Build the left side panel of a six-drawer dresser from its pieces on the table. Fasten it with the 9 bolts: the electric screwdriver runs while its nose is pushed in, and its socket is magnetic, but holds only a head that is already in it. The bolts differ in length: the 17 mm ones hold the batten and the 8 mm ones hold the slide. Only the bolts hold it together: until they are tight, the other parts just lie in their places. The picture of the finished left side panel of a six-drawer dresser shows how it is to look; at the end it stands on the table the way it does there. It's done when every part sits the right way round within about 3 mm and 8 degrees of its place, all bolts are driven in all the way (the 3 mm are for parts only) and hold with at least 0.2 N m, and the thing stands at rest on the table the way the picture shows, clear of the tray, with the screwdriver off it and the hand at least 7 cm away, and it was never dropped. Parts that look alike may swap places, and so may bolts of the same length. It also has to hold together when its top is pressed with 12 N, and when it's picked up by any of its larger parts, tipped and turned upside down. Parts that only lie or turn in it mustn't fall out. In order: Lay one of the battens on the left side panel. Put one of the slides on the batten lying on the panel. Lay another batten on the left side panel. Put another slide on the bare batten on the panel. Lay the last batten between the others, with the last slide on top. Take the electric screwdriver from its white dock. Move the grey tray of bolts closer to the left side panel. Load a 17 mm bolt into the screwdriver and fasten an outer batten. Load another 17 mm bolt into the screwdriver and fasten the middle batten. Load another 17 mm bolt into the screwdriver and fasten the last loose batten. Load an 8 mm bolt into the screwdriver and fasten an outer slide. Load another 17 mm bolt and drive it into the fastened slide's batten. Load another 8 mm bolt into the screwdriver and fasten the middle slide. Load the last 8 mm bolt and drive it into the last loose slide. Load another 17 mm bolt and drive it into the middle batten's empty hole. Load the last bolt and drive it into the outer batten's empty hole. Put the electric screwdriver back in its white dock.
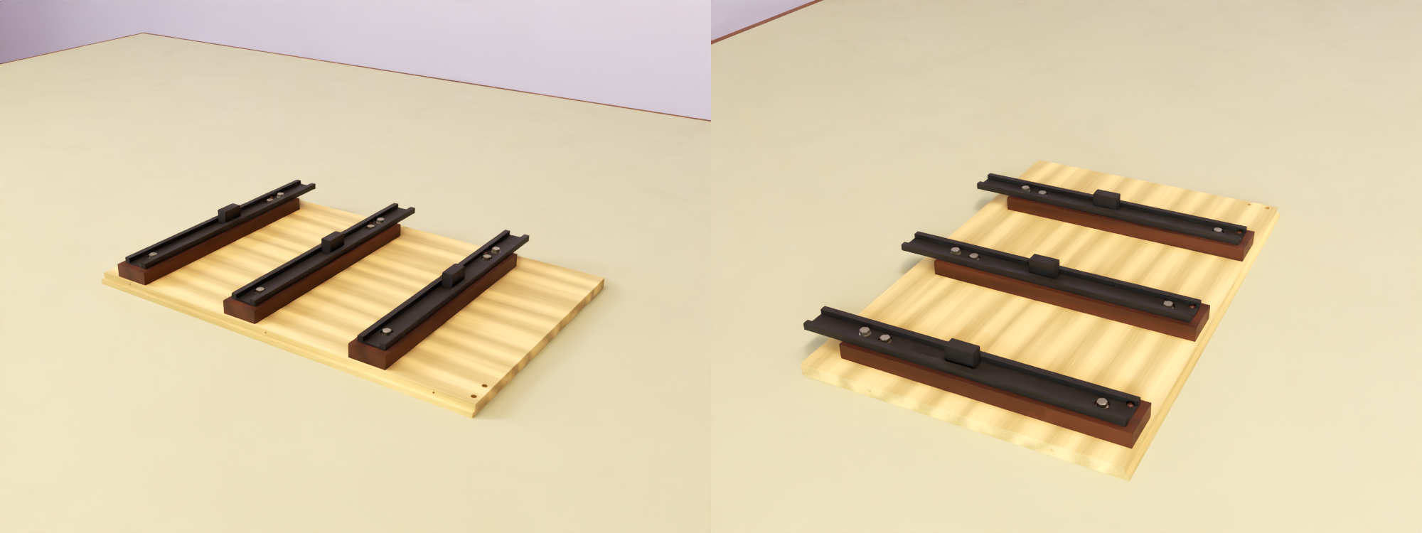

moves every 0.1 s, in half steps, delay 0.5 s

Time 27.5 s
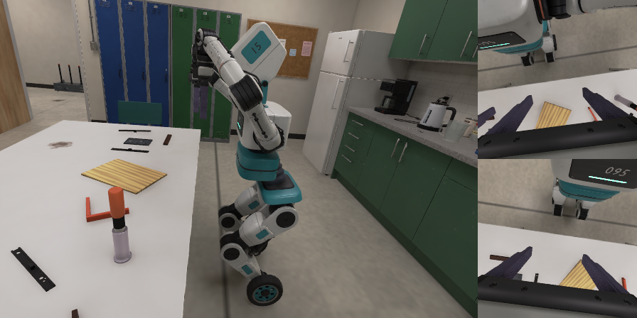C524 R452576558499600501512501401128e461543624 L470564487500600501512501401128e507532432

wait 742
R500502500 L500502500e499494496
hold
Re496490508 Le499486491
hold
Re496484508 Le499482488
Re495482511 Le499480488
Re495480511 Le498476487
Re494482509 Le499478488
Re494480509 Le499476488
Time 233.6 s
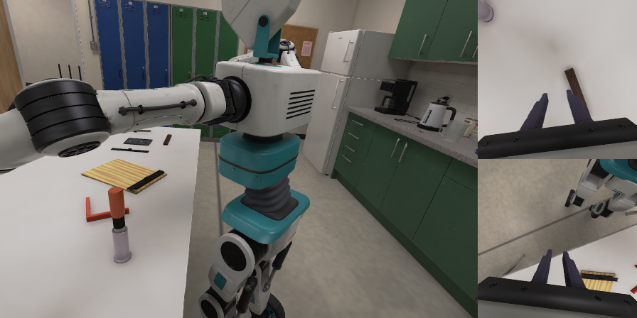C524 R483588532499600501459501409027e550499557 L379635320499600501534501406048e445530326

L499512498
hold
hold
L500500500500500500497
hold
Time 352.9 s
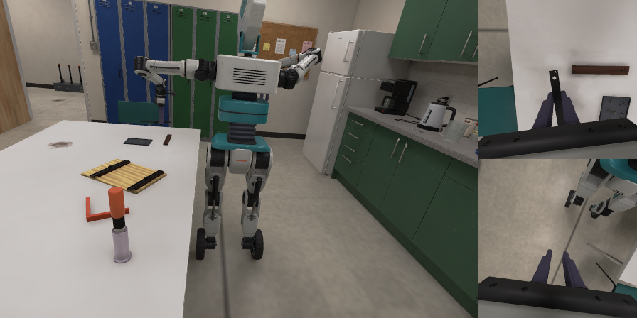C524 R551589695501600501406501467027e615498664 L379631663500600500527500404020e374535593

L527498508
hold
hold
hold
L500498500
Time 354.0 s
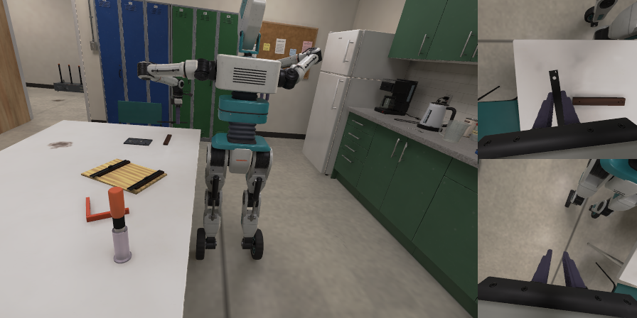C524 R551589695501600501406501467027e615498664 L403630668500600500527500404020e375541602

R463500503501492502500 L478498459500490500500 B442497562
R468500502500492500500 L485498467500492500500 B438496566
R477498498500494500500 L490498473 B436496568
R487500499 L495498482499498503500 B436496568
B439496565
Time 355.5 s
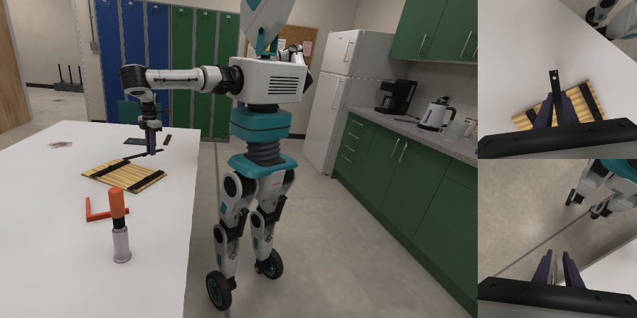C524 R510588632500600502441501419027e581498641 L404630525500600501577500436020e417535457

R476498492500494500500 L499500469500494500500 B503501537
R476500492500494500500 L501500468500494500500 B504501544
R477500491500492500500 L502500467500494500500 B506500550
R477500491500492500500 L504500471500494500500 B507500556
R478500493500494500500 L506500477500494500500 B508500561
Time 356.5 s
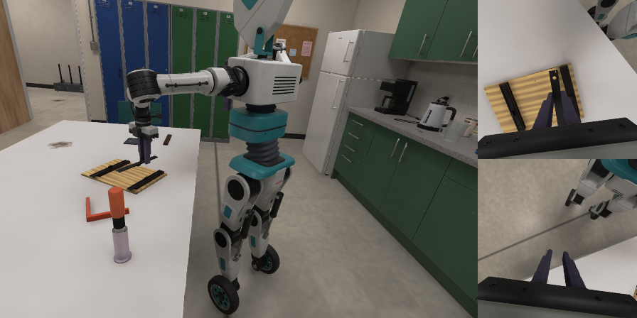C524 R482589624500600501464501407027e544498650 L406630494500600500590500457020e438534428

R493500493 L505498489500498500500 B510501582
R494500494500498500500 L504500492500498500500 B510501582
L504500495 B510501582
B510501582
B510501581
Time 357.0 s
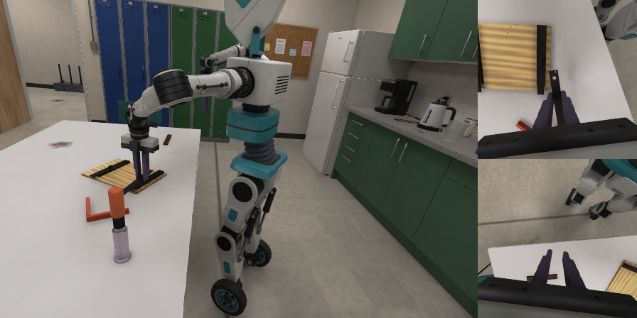C524 R450589604500600501495501400027e501498647 L419630457500600501599500489020e469530405

R501500502 L497500502 B510500578
R502500506498502501500 L493500504 B509500575
R502500511 L490498507497502499500 B509501571
R505500511500502500500 L488498508498504501500 B508501567
R503500512500504500500 L486500507500504500500 B507500562
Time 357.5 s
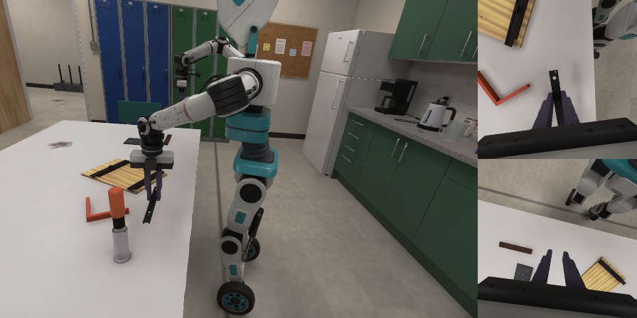C524 R426589578500600501524501403027e467498635 L440630428500600501598500518020e499529395

R503500515500506500500e511494512 L483500507500504500500 B507500556
R503500519 L479498509500504500500 B507500550
R503500519500504500500 L478498510500506500500 B506500544
R502500521500506500500 L477500508500506500500 B504500537
R501498523500506500500 L474500508500506500500 B503501529
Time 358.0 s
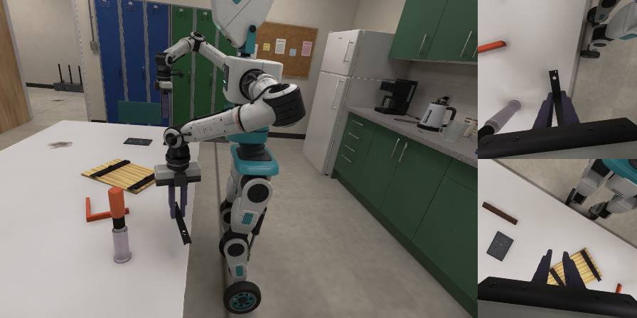C524 R412589549500600501549501413027e436498616 L465630409500600500590500543020e531531392

R502500525500506500500 L472498509499506498500 B503501522
R502500525500508500500 L471498510499506498500 B502500514
R499500527500508500500 L469500511500506500500 B501499507
R500500529500506500500 L472500512498506501500
R501500523500504500500 L477498508498506501500
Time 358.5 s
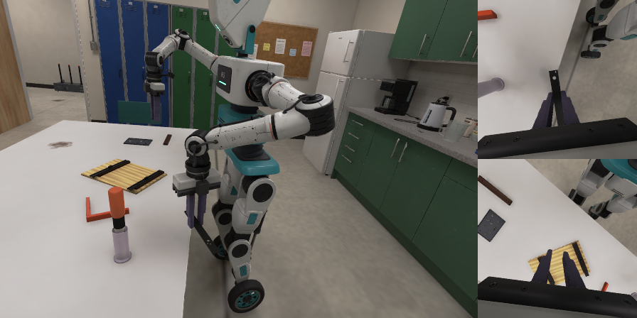C524 R408589533500600501561501421027e420498603 L479630401500600501583500555020e549535394

R502500513500504500500 L483500504500504500500
R502500506 L492500503
hold
hold
hold
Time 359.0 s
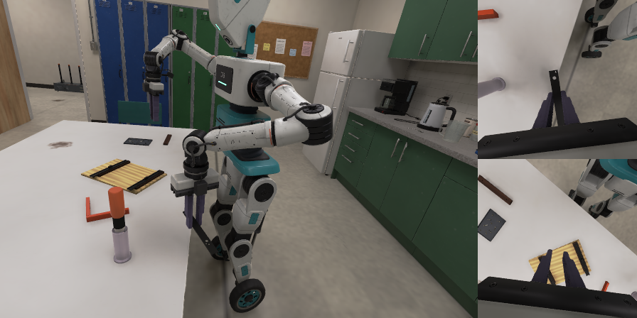C524 R407589534500600500559501420027e418499605 L477630401500600500584500554020e548541393

hold
hold
hold
hold
hold
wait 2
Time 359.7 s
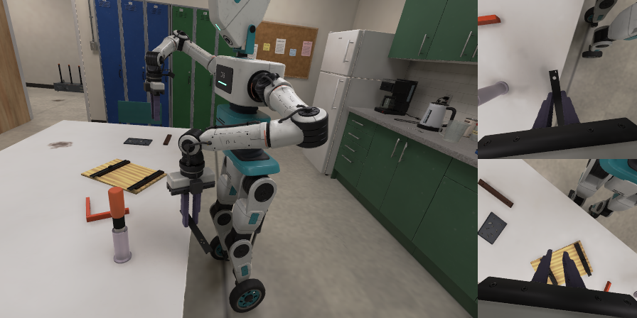C524 R407589536500600500558501418027e419499607 L475630402500600500585500553020e546542393

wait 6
R499500503500502500500
R500506514500508500500
R500516529500518500503e503522529
R494528549500534500500e505546552
R489536567500546500505
R489542582500552500500e525560577
R491542588500554500500e535568582
R492544592500556500500e546568580
R489544592501556502504
R489546592503556501500
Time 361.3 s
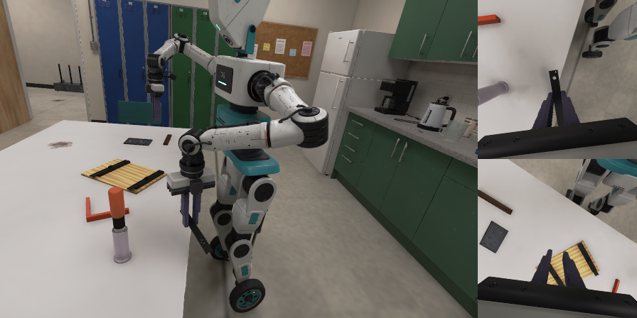C524 R406592542500600500545501411028e419504614 L475630402500600501585500553020e546542393

R488548590502554499500
R487544588500554500500
R488542587501556502505
R490542586503556501500
R490542586503554501500
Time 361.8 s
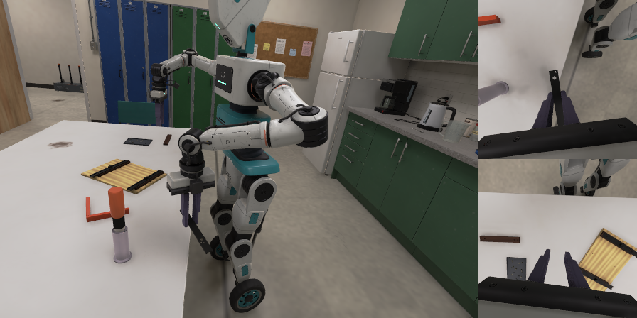C524 R404604566500600500495500400036e430521635 L474630402500600500585500553020e546542393

R493544587501554502500
R492546585500556500504
R492544585502556499500
R493540587503554501500
R493536587501554502500
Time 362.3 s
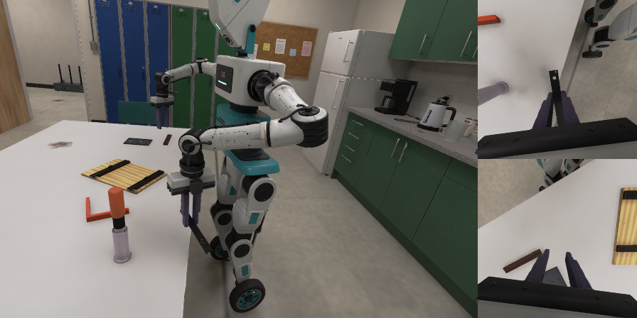C524 R400616590500600500445500416041e446531647 L475630402500600501585500553020e546542393

R494536585500552500503
R493542569500542500500
R494548549501530502500
R496540527503516501500
R497528509
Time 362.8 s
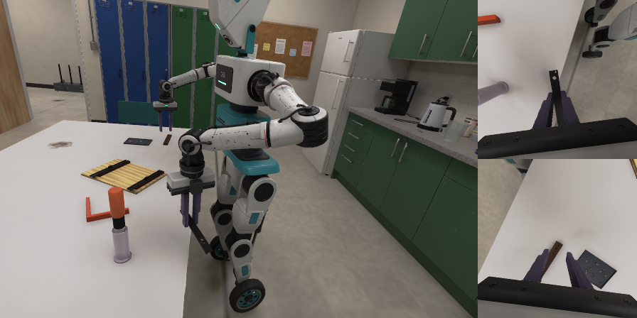C524 R398628614501600501411501455045e457535652 L475630402500600500585500553020e546542393

R498514501
hold
hold
hold
hold
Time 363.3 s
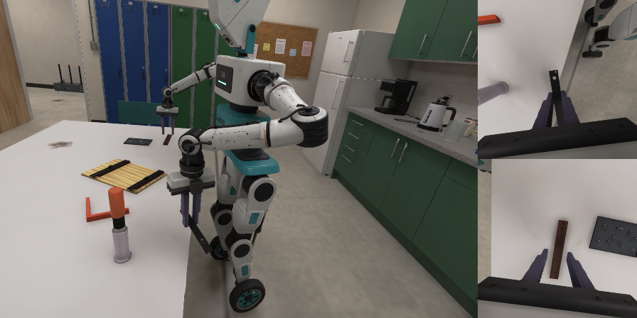C524 R396639630501600501401501488048e457535653 L475630402500600500585500553020e546542393

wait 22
R500498500 L500496500
hold
hold
hold
hold
hold
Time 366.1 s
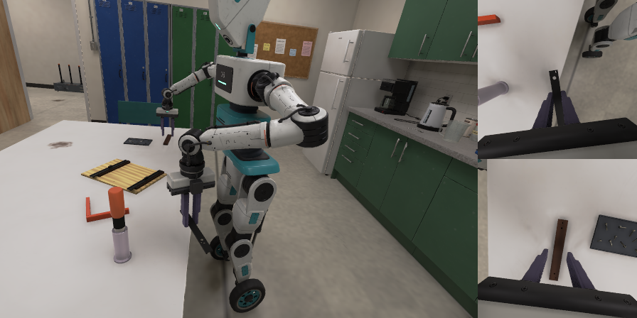C524 R396641630501600501401501488048e456535652 L475630402500600500585500553020e546542393

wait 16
R500504500
R498510501498502501500
R498518501
R499524503498500501497
R501524502
R500520500500500500496
R500516500500500500506 L500500500
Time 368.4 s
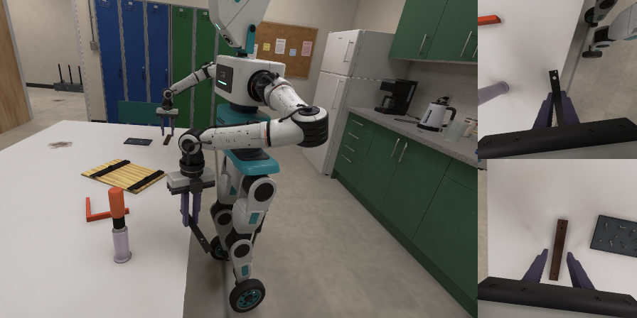C524 R396641630501600501401501489048e456535652 L475629402500600500585500553020e546542393

R499512503
R498506501
R499502498
hold
R500500500500500500460
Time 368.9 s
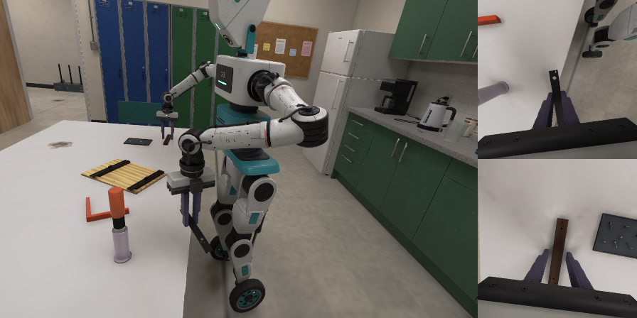C524 R396647630500600500401500489044e453535651 L475629402500600500585500553020e546542393

R500500500500500500460
R500500500500500500460
hold
R500500500500500500472
hold
hold
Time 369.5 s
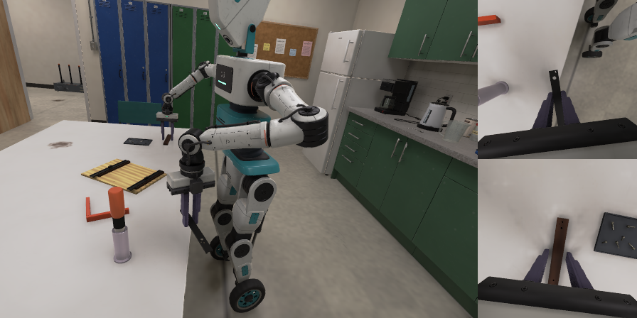C524 R396648630500600500401500489044e451535650 L475630402500600500585500553020e546542393

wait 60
R500494500
R502486499
R501472497
R502454499
R502444496e529494512
R500446486500502500500
R497460463502504499500
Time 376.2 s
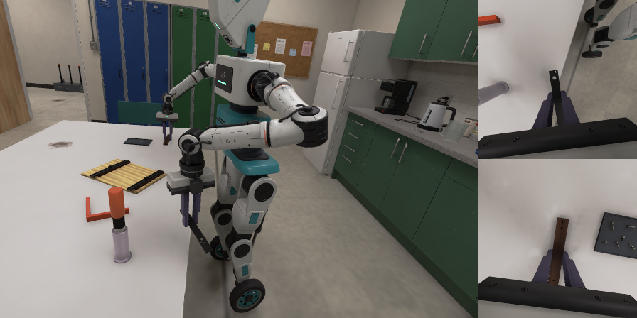C524 R396648630500600500401500489026e452535651 L475630402500600500585500553020e546542393

R493478435500508500500
R494492415499510498500
R498500407499510498500
R500502402500510500500
R497504398498510501500
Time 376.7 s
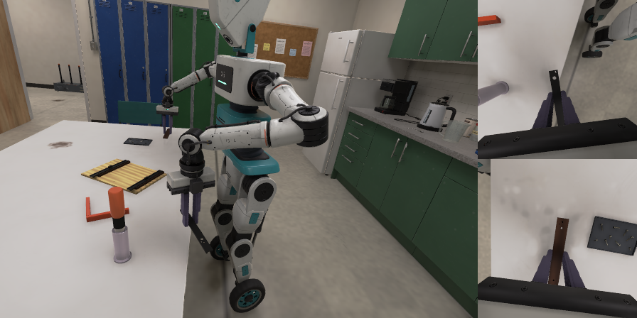C524 R396636629500600500401500490026e459534653 L475629402500600500585500553020e546542393

R496504400498510501500
R492500402497510499500
R491498403499510498500
R491502403500512500500
R491502400498512501500e434498436
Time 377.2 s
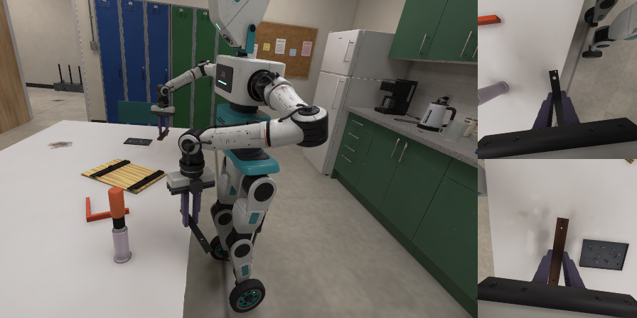C524 R395633606500600500400500498026e448533649 L475630402500600500585500553020e546542393

R490500398498510501500
R487500398498510501500
R490502398500510500500
R493502399500510500500
R491498400498510501500
